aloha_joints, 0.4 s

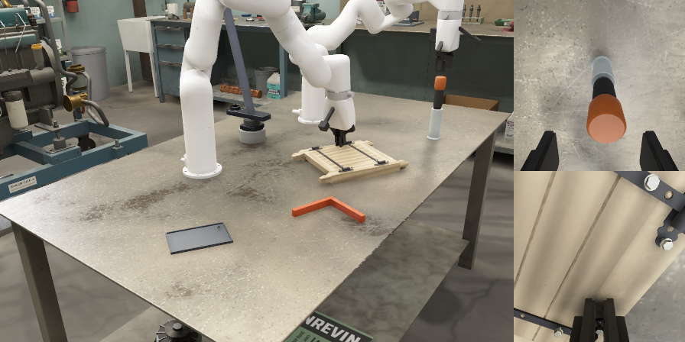R joints 48 14 4 133 5 28 140, 349 45 57, 1 11 -99, -100 5 -1, 6. L joints 106 -58 -75 100 -56 97 -149, 556 384 271, 0 0 -100, -2 -100 0, 62. Camera 1088 -1303 596, -58 71 -39, 78 62 -3
[1.842, -1.017, -1.312, 1.752, -0.973, 1.690, -2.595, 0.70, 0.836, 0.247, 0.063, 2.315, 0.092, 0.488, 2.441, 0.07]

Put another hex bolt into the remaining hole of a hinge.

[1.842, -1.017, -1.312, 1.752, -0.973, 1.690, -2.595, 0.70, 0.837, 0.247, 0.064, 2.314, 0.091, 0.488, 2.444, 0.24]
